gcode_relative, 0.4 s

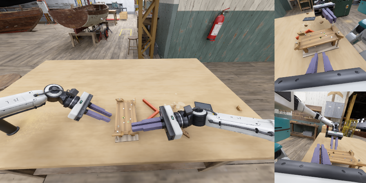R 344 1 880, -9 99 -11, 100 9 0, 6. L 441 140 804, -7 -76 -64, -100 9 0, 20. Base. Camera 153 -3 1255, 73 -2 -68, -3 -100 0

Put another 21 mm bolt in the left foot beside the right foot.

T1 G91 G1 X0.5 Y-0.1 Z-4.4 A0.0 B0.0 C0.0 S0.1
